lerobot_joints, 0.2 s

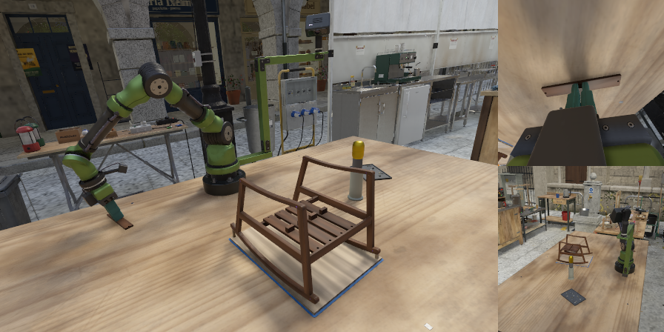R joints 54 46 -42 100 8 71 -57, 23 -390 23, -8 23 -97, -94 -34 0, 7. Camera 871 -317 416, -84 41 -35, 47 88 -9
{"j1.pos": 53.8, "j2.pos": 45.7, "j3.pos": -42.0, "j4.pos": 100.0, "j5.pos": 8.1, "j6.pos": 71.4, "j7.pos": -56.7, "grip.pos": 7}

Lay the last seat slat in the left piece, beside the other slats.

{"j1.pos": 53.6, "j2.pos": 45.0, "j3.pos": -42.3, "j4.pos": 99.9, "j5.pos": 7.3, "j6.pos": 72.3, "j7.pos": -56.7, "grip.pos": 0}
